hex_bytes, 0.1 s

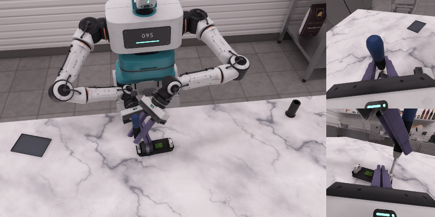R -63 1005 691, 40 22 -89, -91 0 -41, 4. L -112 923 648, -57 68 -46, -62 0 78, 30. Base. Camera 1821, 0 76 66, 100 0 0

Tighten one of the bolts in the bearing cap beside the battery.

800800800800800800F25800800800800800800FFF800800800
